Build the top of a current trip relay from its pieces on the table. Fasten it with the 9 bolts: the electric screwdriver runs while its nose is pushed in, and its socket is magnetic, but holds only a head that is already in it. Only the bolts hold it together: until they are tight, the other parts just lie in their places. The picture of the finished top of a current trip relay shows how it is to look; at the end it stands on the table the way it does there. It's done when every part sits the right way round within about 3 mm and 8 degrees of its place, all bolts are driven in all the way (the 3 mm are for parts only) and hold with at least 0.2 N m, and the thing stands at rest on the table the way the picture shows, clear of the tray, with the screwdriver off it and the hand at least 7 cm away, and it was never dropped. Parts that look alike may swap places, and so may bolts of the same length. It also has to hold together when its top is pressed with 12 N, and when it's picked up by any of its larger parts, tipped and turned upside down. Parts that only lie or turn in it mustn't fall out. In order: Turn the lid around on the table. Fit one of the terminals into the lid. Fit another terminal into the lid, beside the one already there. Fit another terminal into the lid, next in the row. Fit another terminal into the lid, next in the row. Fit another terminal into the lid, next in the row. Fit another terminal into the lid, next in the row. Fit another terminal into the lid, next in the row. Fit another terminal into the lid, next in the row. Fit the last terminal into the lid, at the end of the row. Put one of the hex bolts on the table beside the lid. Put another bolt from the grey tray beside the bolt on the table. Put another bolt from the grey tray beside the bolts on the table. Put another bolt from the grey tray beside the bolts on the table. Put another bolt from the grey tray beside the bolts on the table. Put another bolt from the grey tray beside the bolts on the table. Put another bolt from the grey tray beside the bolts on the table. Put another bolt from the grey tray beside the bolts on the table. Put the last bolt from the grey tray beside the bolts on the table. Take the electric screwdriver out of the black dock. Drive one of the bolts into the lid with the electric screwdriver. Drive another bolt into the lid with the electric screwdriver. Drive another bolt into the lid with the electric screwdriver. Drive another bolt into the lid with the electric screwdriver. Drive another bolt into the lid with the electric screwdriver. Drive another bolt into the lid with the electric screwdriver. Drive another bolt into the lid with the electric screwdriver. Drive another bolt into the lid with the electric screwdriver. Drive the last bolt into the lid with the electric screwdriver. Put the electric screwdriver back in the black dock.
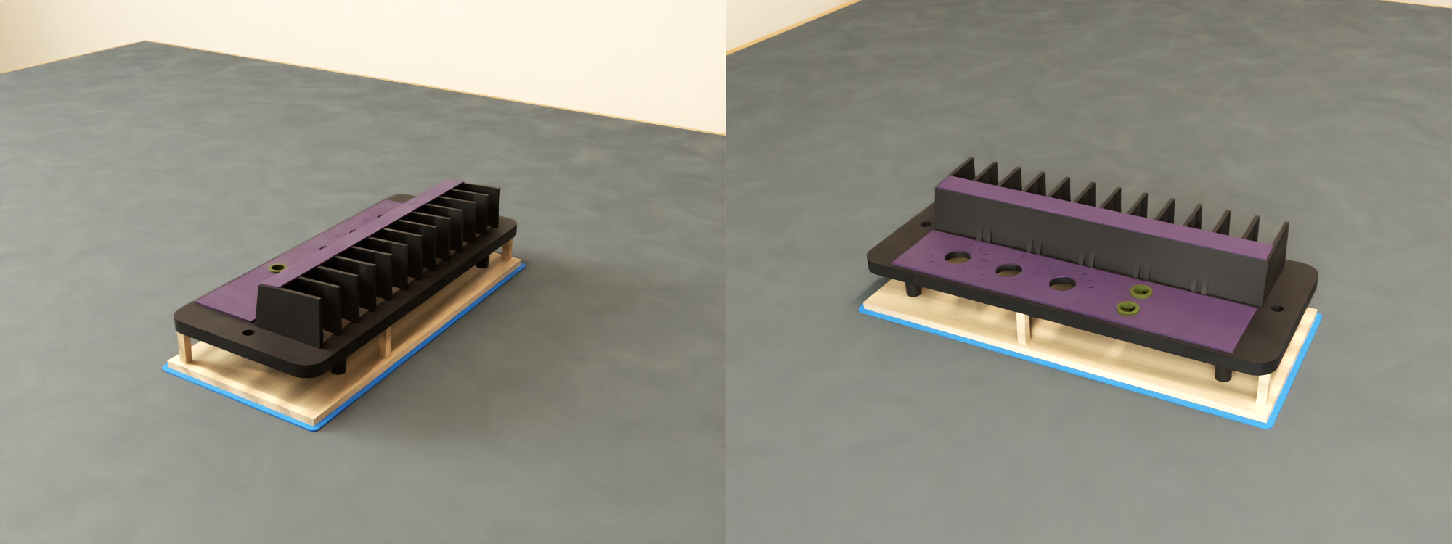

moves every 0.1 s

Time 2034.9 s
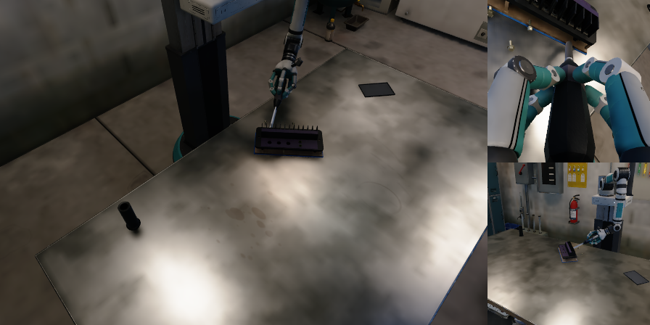C549 R537716534474551418413525543026t500480644i520494645m512517645r487518645l480494645e552582585

R491483504508496494500t499520487
R484475499515494490500t499520487
R481474497516494490500t499520487i466523466
R484479498514495492500t499520487
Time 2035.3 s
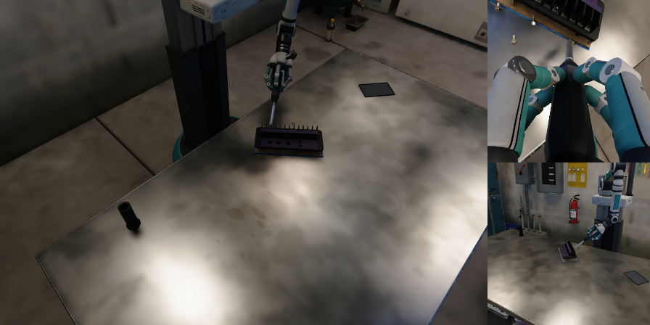C549 R533708534486566426413528541026t500480644i520494645m512517645r487518645l480494645e544565580

R489485499510496494500t499520487
R493490499506498496500t499520487i466523467
R496494500503499498500t499520487
Rt499520487
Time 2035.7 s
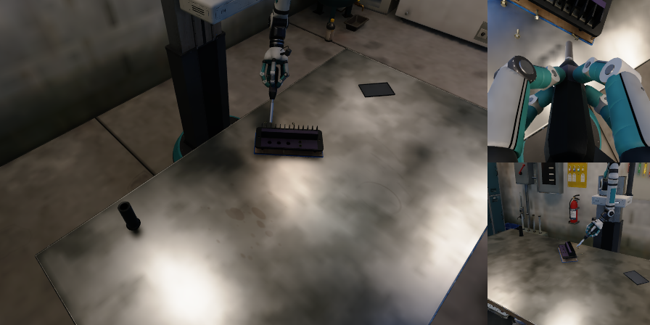C549 R530704534493574434413529541026t500480644i520494645m512517645r487518645l480494645e537556575

Rt499520487
Rt499520487
Rt499520487
Rt499520487
Rt499520487
Rt499520487l528506482
Rt499520487
Rt499520487
Rt499520487
Rt499520487
Rt499520487
Rt499520487
Rt499520487
Rt499520487
Rt499520487
Rt499520487r533474466
Rt499520487
Rt499520487
Rt499520487
Rt499520487
Rt499520487
Rt499520487
Rt499520487
Rt499520487
Rt499520487
Rt499520487
Rt499520487
Rt499520488
Rt499520488
Rt499520487
Rt499520487
Rt499520487
Rt499520487l528507482
Rt499520488
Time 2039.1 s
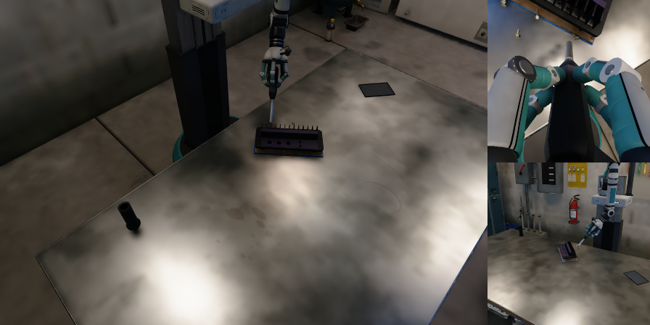C549 R530704534493575434413528541026t500480644i520494645m512517645r487518645l479494645e537556575

Rt499520488
Rt499520488l528506482
Rt499520488
Rt499520487i467522467
Rt499520487
Rt499520487
Rt499520488
R498499500t499520488i467523468
R497499498t499520488
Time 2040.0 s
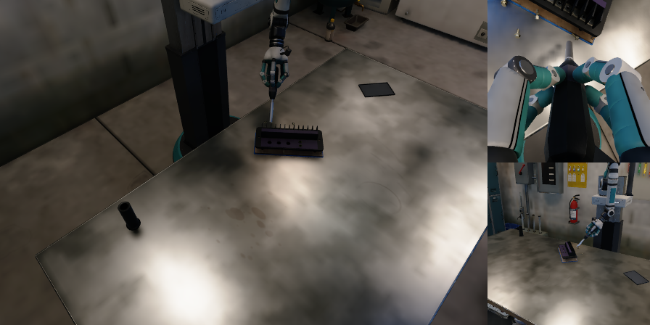C549 R530704534493575434413528541026t500480644i520494644m513517645r487518645l479494645e537556575

R495499495t499520488
R492499492t499520488
R490500490t499520488
R490500490t499520488
